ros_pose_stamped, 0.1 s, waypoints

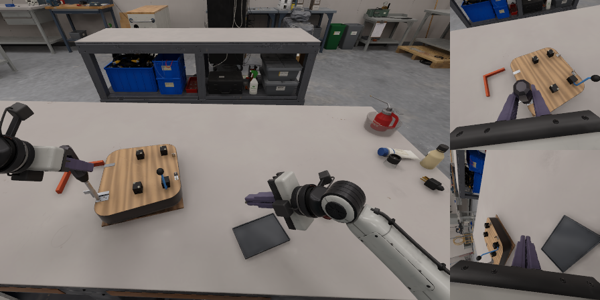R 500 -63 104, 47 57 -68, -52 -44 -73, 2. L 524 409 201, 61 0 -79, 0 -100 -1, 31. Base. Camera 154 2 594, 76 2 -65, 3 -100 0
right_pose: {position: {x: 0.4996, y: -0.0630, z: 0.1042}, orientation: {x: -0.841, y: 0.362, z: -0.111, w: 0.387}}
right_gripper: {position: 0.0016}
left_pose: {position: {x: 0.5236, y: 0.4093, z: 0.2013}, orientation: {x: -0.947, y: 0.003, z: -0.322, w: 0.003}}
left_gripper: {position: 0.0307}
base: {forward: 0.0000, left: 0.0000, turn_left: 0.000}

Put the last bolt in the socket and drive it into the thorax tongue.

right_pose: {position: {x: 0.5000, y: -0.0588, z: 0.1070}, orientation: {x: -0.819, y: 0.387, z: -0.097, w: 0.412}}
right_gripper: {position: 0.0004}
left_pose: {position: {x: 0.5238, y: 0.4094, z: 0.1977}, orientation: {x: -0.948, y: 0.002, z: -0.318, w: 0.001}}
left_gripper: {position: 0.0211}
